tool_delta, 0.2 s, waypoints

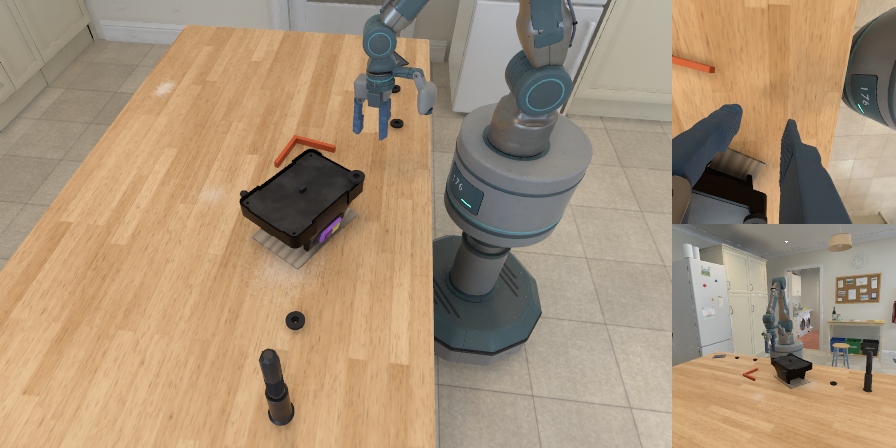R 116 725 965, 8 100 -6, 91 -10 -40, 52. Base. Camera 858, 0 74 67, 100 0 0

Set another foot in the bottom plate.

R551496514501499518500
